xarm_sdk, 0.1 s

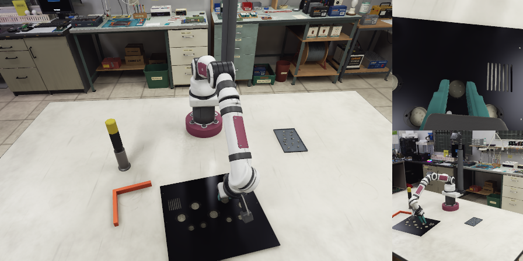R 413 53 27, -44 -9 -90, -20 98 0, 23. Camera 883 -28 675, -78 -1 -62, 2 100 -3
arm.set_servo_cartesian([413.1, 52.8, 26.9, -179.8, -26.4, -168.7])
arm.set_gripper_position(249)

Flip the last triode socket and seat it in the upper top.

arm.set_servo_cartesian([412.0, 51.0, 25.5, -180.0, -27.6, -168.7])
arm.set_gripper_position(0)
